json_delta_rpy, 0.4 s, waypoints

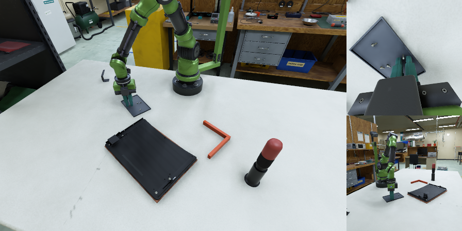R -9 -338 15, 0 0 -100, -32 -95 0, 11. Camera 678 -441 542, -65 33 -69, 47 88 -2

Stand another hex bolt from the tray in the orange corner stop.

{"arm": {"rotation": {"roll": 0.0, "pitch": 0.0, "yaw": 0.5}, "grip": 0.08}}
